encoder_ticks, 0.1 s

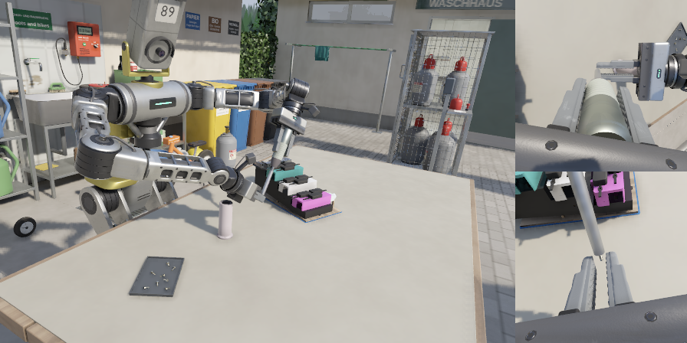R joints 76 36 -96 98 -81 24 -27, 479 29 103, 21 80 -56, 97 -26 -1, 13. L joints 88 40 -73 88 -74 81 22, 504 104 243, 5 -50 -86, -45 -78 43, 34. Torso joints 355. Base. Camera 963 -850 526, -46 83 -32, 86 51 7
2915,2456,956,3162,1128,2322,1744,13,3046,2502,1222,3048,1201,2970,2304,34,355,0,0,2048

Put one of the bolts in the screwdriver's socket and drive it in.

2918,2464,957,3171,1128,2324,1746,13,3053,2503,1226,3043,1206,2979,2303,24,355,0,0,2048
